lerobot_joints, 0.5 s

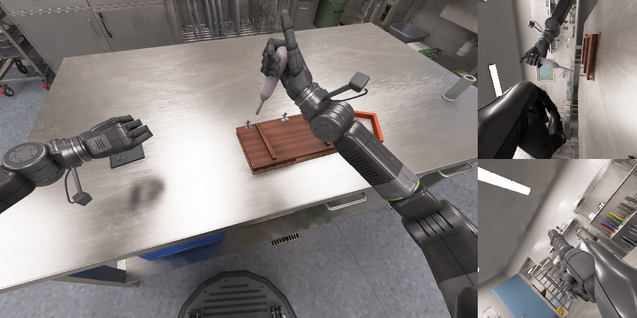R joints 50 39 -39 108 55 2 84, 567 -63 293, 11 96 25, 92 -20 33, 0, tips 66 95 80, 22 35 69, 5 31 62, -11 28 59, -27 38 71. L joints 41 70 -44 109 -24 24 42, 532 215 99, 80 -37 -48, 14 89 -44, 0, tips 18 -39 106, 19 -52 107, 6 -44 71, -10 -41 63, -21 -40 57. Torso joints 178. Base. Camera 158 -4 488, 58 -5 -82, -6 -100 1
{"right_j1.pos": 49.6, "right_j2.pos": 38.6, "right_j3.pos": -39.1, "right_j4.pos": 107.7, "right_j5.pos": 55.0, "right_j6.pos": 2.0, "right_j7.pos": 84.4, "right_grip.pos": 0, "right_thumb_x.pos": 66.3, "right_thumb_y.pos": 94.5, "right_thumb_z.pos": 79.8, "right_index_x.pos": 21.7, "right_index_y.pos": 35.4, "right_index_z.pos": 69.0, "right_middle_x.pos": 5.2, "right_middle_y.pos": 30.8, "right_middle_z.pos": 62.1, "right_ring_x.pos": -10.9, "right_ring_y.pos": 28.4, "right_ring_z.pos": 58.8, "right_little_x.pos": -27.2, "right_little_y.pos": 37.5, "right_little_z.pos": 70.7, "left_j1.pos": 41.0, "left_j2.pos": 70.5, "left_j3.pos": -44.2, "left_j4.pos": 109.0, "left_j5.pos": -23.9, "left_j6.pos": 24.4, "left_j7.pos": 42.0, "left_grip.pos": 0, "left_thumb_x.pos": 17.5, "left_thumb_y.pos": -38.8, "left_thumb_z.pos": 106.0, "left_index_x.pos": 19.2, "left_index_y.pos": -51.8, "left_index_z.pos": 107.5, "left_middle_x.pos": 6.5, "left_middle_y.pos": -43.6, "left_middle_z.pos": 71.1, "left_ring_x.pos": -9.9, "left_ring_y.pos": -41.0, "left_ring_z.pos": 63.1, "left_little_x.pos": -21.3, "left_little_y.pos": -39.9, "left_little_z.pos": 56.9, "t1.pos": 177.9, "forward.pos": 0.0, "left.pos": 0.0, "turn_left.pos": 0.0}

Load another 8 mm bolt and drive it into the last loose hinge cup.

{"right_j1.pos": 65.0, "right_j2.pos": 32.5, "right_j3.pos": -64.3, "right_j4.pos": 102.6, "right_j5.pos": 54.2, "right_j6.pos": 18.2, "right_j7.pos": 97.8, "right_grip.pos": 0, "right_thumb_x.pos": 63.8, "right_thumb_y.pos": 95.8, "right_thumb_z.pos": 79.9, "right_index_x.pos": 21.8, "right_index_y.pos": 37.5, "right_index_z.pos": 63.2, "right_middle_x.pos": 5.2, "right_middle_y.pos": 35.3, "right_middle_z.pos": 56.3, "right_ring_x.pos": -11.1, "right_ring_y.pos": 31.5, "right_ring_z.pos": 54.1, "right_little_x.pos": -27.5, "right_little_y.pos": 38.6, "right_little_z.pos": 68.2, "left_j1.pos": 45.8, "left_j2.pos": 68.3, "left_j3.pos": -46.2, "left_j4.pos": 102.1, "left_j5.pos": -31.3, "left_j6.pos": 46.5, "left_j7.pos": 34.4, "left_grip.pos": 0, "left_thumb_x.pos": 17.6, "left_thumb_y.pos": -38.9, "left_thumb_z.pos": 105.6, "left_index_x.pos": 19.7, "left_index_y.pos": -51.2, "left_index_z.pos": 107.5, "left_middle_x.pos": 6.4, "left_middle_y.pos": -43.6, "left_middle_z.pos": 71.0, "left_ring_x.pos": -9.9, "left_ring_y.pos": -41.1, "left_ring_z.pos": 63.0, "left_little_x.pos": -21.0, "left_little_y.pos": -39.9, "left_little_z.pos": 56.9, "t1.pos": 178.0, "forward.pos": 0.0, "left.pos": -0.1, "turn_left.pos": 0.0}
